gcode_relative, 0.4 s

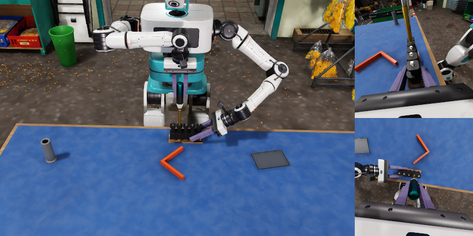R 375 26 263, 0 1 -100, 3 -100 -1, 30. L 375 90 28, 3 -84 -55, -100 -3 0, 41. Base. Camera 1529 54 1082, -77 -2 -64, -4 100 1

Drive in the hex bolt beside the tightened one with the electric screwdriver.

T1 G91 G1 X0.3 Y-0.5 Z-6.6 A0.0 B0.0 C0.0 S0.4
T2 G91 G1 X0.0 Y0.0 Z0.0 A0.0 B0.0 C0.0 S0.6
